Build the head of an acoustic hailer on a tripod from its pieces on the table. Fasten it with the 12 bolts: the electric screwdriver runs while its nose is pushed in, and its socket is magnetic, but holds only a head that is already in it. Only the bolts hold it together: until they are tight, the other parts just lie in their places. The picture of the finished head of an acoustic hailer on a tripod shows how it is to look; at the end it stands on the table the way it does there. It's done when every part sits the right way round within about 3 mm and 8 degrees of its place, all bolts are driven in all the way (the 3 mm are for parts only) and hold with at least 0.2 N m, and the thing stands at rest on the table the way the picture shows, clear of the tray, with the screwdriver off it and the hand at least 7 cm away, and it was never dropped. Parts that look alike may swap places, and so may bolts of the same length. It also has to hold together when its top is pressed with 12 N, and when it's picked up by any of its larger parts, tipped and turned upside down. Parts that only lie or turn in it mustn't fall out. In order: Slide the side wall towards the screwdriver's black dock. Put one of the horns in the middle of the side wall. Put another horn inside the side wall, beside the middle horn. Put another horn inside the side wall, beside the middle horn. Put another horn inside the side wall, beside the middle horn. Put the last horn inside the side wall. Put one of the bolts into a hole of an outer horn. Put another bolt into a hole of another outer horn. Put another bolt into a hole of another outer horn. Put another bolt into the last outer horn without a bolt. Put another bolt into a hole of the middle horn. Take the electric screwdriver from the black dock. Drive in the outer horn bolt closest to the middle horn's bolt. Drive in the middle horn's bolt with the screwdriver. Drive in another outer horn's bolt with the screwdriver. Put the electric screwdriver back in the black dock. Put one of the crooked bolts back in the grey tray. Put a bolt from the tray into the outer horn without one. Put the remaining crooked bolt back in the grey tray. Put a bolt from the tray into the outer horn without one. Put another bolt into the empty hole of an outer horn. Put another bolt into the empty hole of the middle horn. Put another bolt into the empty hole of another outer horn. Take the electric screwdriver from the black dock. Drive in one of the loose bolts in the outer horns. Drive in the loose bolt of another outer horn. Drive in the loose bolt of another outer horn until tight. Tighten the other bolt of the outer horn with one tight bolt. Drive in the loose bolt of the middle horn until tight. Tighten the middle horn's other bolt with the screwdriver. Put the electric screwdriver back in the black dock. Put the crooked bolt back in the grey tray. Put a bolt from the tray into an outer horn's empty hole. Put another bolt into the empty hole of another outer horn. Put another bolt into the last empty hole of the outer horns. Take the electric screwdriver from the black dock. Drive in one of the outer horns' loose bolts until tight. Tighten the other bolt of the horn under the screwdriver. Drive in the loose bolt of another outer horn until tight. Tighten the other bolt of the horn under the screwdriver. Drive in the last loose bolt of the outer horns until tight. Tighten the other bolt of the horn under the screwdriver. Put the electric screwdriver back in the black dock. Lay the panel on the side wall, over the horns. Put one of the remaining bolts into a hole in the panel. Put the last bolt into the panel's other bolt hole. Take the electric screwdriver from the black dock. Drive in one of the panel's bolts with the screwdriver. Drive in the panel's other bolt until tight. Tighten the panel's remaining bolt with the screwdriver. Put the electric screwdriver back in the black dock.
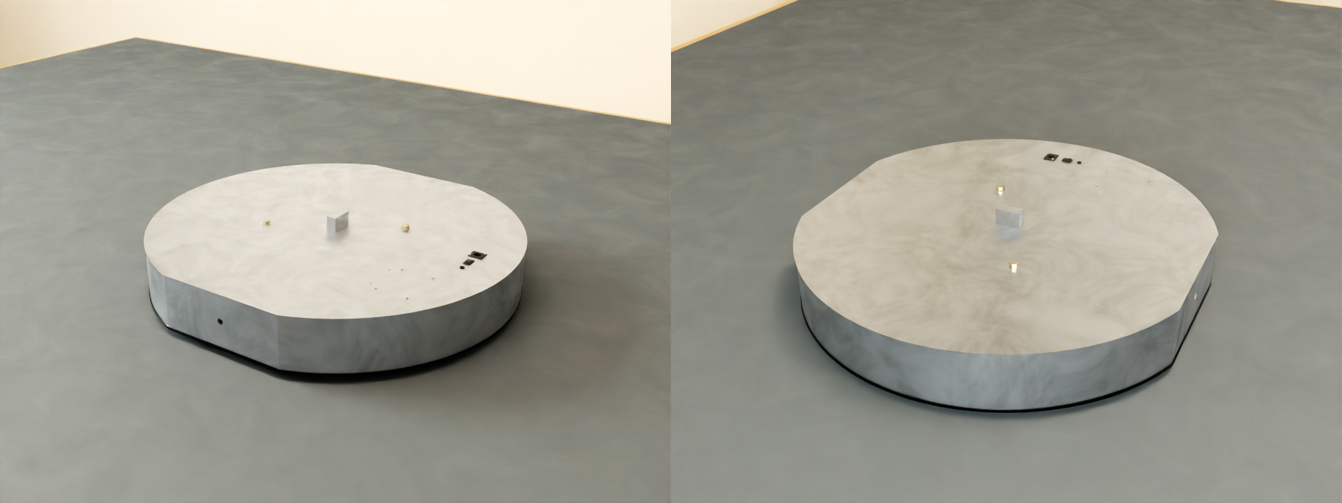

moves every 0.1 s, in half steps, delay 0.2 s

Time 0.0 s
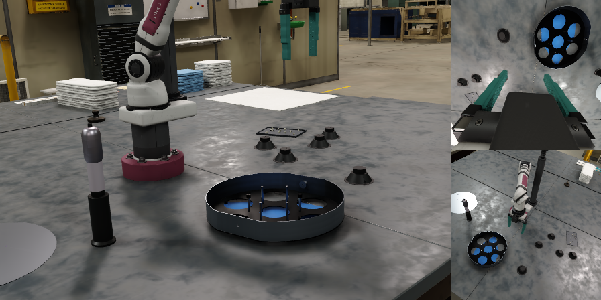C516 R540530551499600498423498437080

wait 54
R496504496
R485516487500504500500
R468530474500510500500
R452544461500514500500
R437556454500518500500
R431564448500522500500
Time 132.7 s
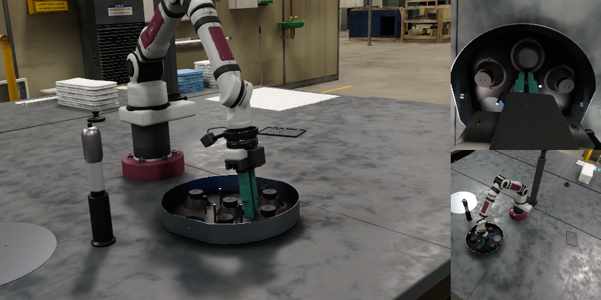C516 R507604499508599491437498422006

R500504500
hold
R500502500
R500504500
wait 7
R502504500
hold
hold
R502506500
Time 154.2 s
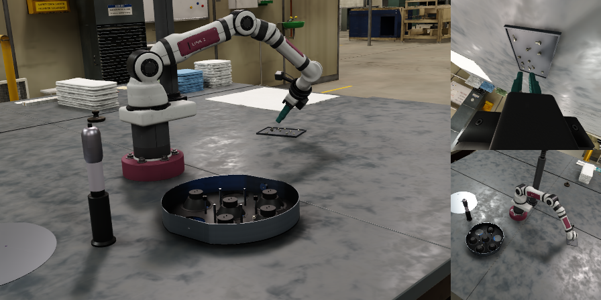C516 R542595687468577556446533423013

R506504508487446455500
R506502506487446457500
R508500506486444459500
R510502505484444461500
R510502507482442463500
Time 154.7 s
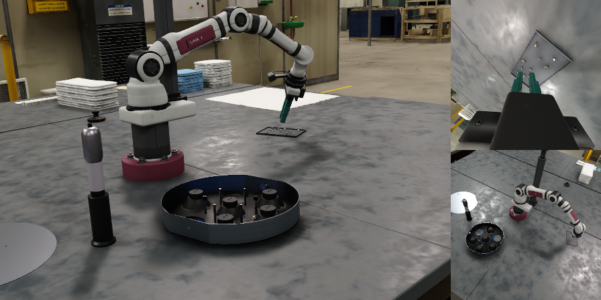C516 R543596688480592533503534406013

R511502509480442465500
R511500509478444469500
R508500508474448473500
R506502506477460481500
R506500506479472489500
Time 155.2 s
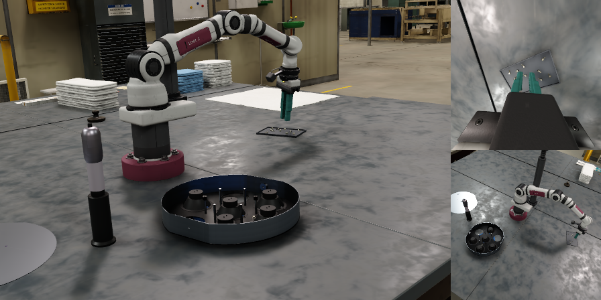C516 R545597690499600507559506420013

R504500502488484495500
hold
hold
hold
hold
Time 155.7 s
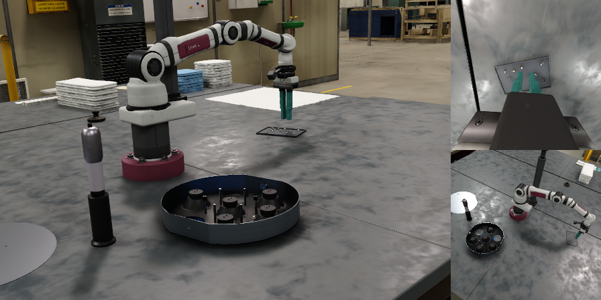C516 R546597690502600499567498426013

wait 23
R500498500500502500500
R498488502506512504500
R496482500513524509500
R494490498519540519500
R492504494522552527500
R490510495522560531500
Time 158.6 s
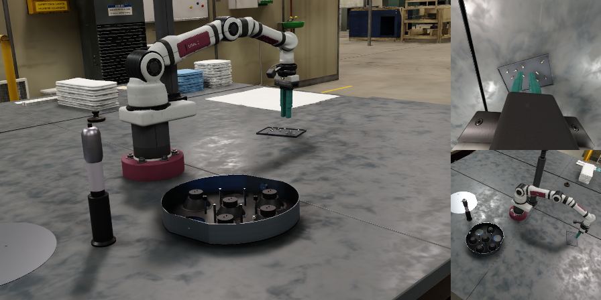C516 R545594691496600507554508416013

R490510495518560535500
R490510495516558537500
R492512496514556539503
R492512498514554541500
R492510498513552543500
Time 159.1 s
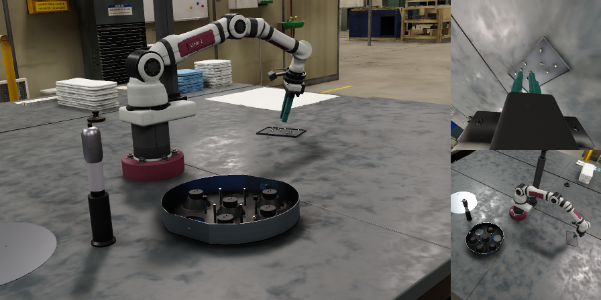C516 R543597690476592530499531405013

R492508498513552545495
R494508498513550547500
R494510498513546549500
R496508500513544551500
R496508500513542553500
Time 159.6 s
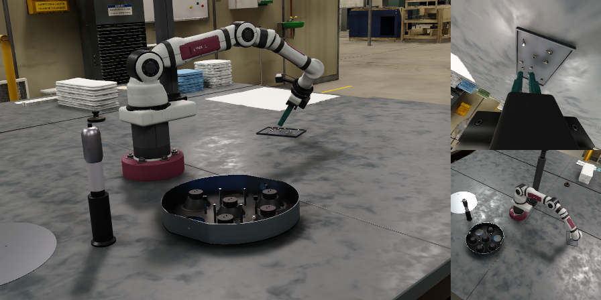C516 R542599690461575554445529421011

R496508500515540555500
R496510500515536553500
R498510500515530547500
R500510500512522535500
R500508500509512521500
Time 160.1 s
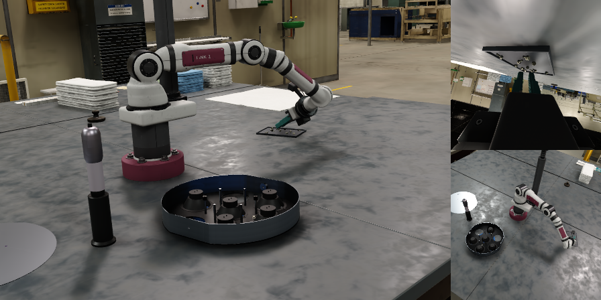C516 R542602689455546576415503448011

R500504500505506510500
R500502500
hold
hold
hold
hold
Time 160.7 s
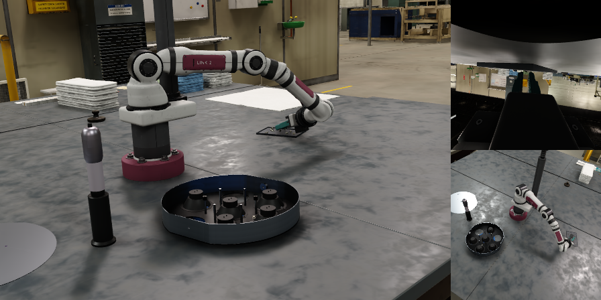C516 R542603689455539581412496453011

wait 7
R500504500
R502508498
R502508498
hold
R500502500
hold
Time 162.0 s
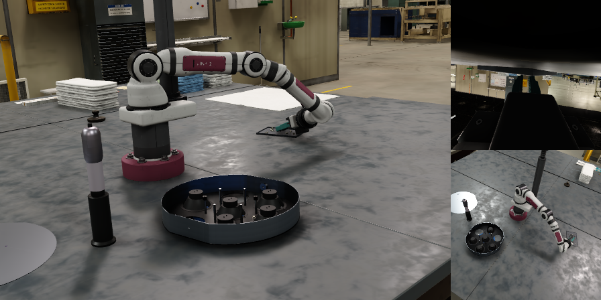C516 R543604689455539581412496453011

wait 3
R500502500
hold
R500502500
R500502500
hold
R500504500
hold
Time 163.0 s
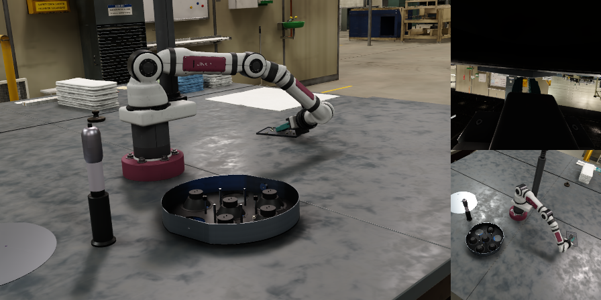C516 R543604689455538581412496453011

hold
hold
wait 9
R500504500498500500496
hold
hold
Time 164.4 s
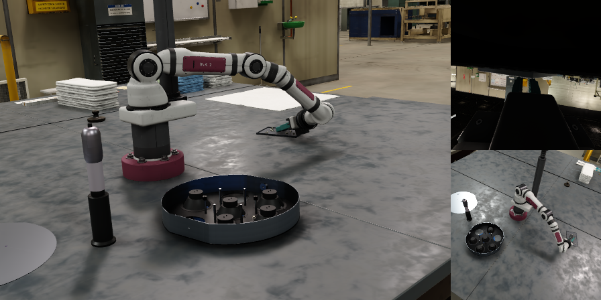C516 R543604689455538581412496453011

R498504500500500498497
hold
hold
hold
R500504500498500500504
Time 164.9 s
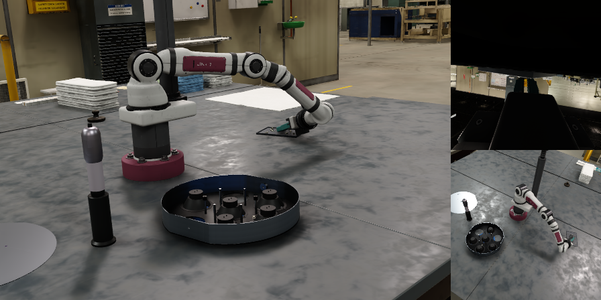C516 R543604689455538581412497453006

hold
hold
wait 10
R498490498
R498470498498500498500
R497450480496500494500
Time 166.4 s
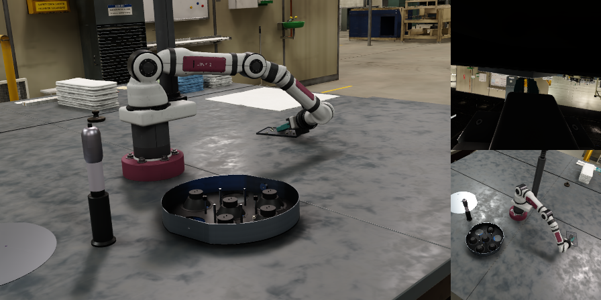C516 R543604689455538581412496453006

R491446450493500488500
R485454423491502485500
R482468407489502483500
R482482399487500481500
R482492395485500481500
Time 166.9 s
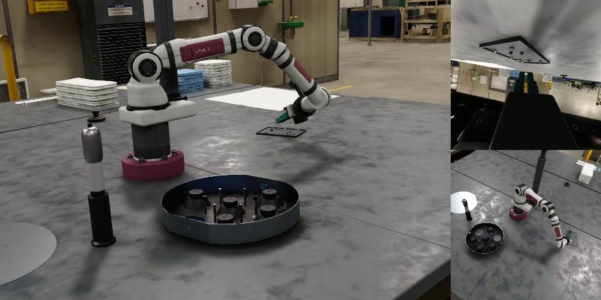C516 R541593678462546580410503456006

R482498393483500481500
R482498391483500481500
R482498391483500479500
R481496389481500479500
R481496389479500479500
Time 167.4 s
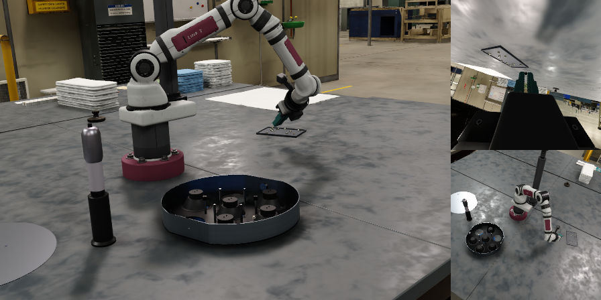C516 R536591651474562574411514457006

R481496389479500479500
R481498387477498479500
R483500385477498481500
R485500385475498481500
R485498387475498483500
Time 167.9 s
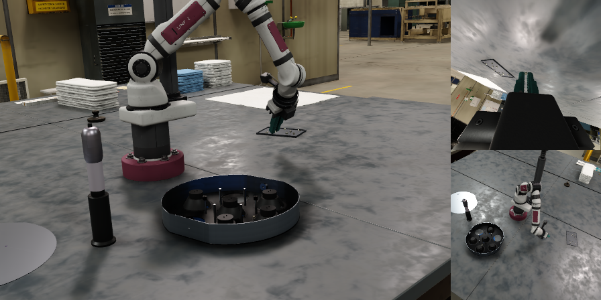C516 R530590623488577562414523455006

R483496389473496484500
R481496389471496486500
R481496389471494486500
R481496387471494488500
R479496387471492492500
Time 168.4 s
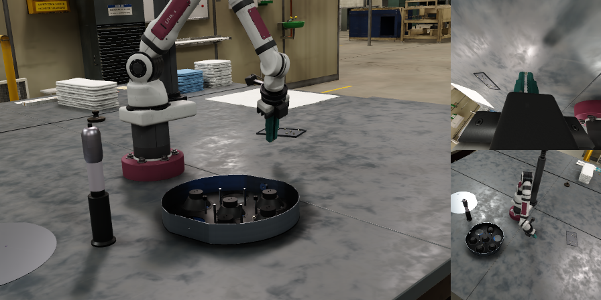C516 R526589594500590544419526448006

R477496385470492494500
R479496385470492494500
R479496385472490496500
R479496385472490496500
R479496385472490496500
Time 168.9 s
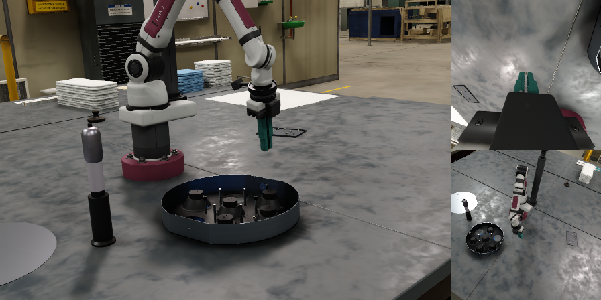C516 R520588566506597523425519437006

R479496383474488498500
R479500383474488500500
R477508387476488499500
R478516395478490499500
R483528415482492499500
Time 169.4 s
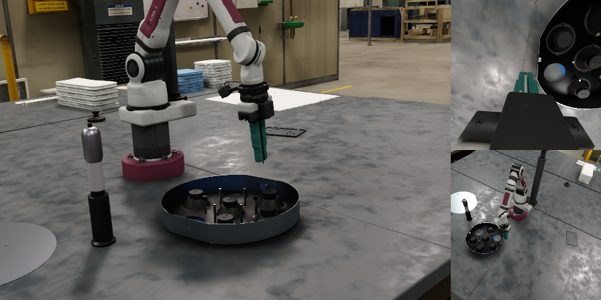C516 R514588537508600503432508427006

R488538439484492499500
R494538464488494501500
R497534484
R500522494
R500510498
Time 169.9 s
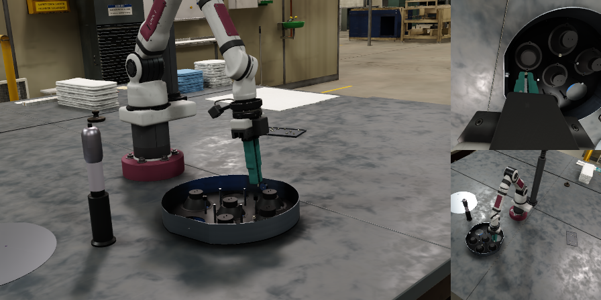C516 R511596522508599492438499422005

hold
hold
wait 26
R498512502
R496526506
R494534506
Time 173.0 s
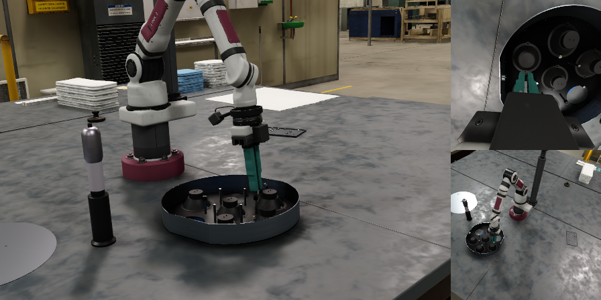C516 R511598521508599491437498422005

R494522504
hold
R500500500
hold
hold
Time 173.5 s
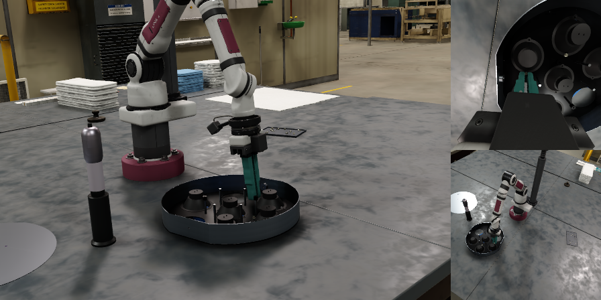C516 R510603522508599491437498422005

hold
R500502500
hold
R500502500
R500502500
R500504500
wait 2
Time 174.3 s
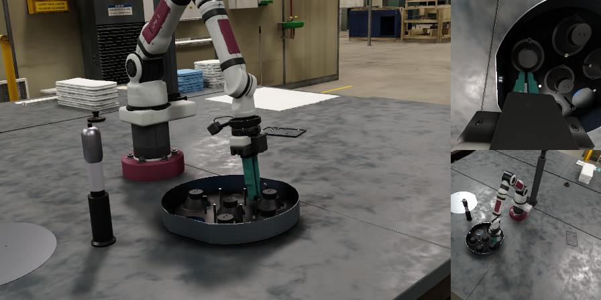C516 R510604522508599491437498422005

hold
R500502500
R500504500
hold
hold
hold
